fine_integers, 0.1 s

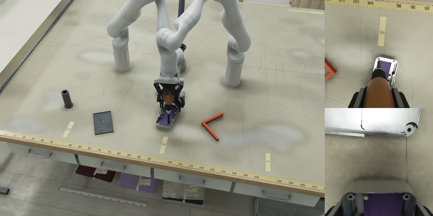R 372 27 31, 17 -2 -99, 12 99 0, 85. L 486 41 238, 0 0 -100, 9 -100 0, 36. Camera 1592 259 1328, -68 -15 -72, -21 98 -1
37159,2721,3056,1795,29635,-129,8500,48596,4064,23822,-31367,-1371,-36,3604

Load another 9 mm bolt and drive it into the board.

37155,2660,3040,1799,29630,-126,6999,48586,4074,23929,-31366,-1373,-46,49
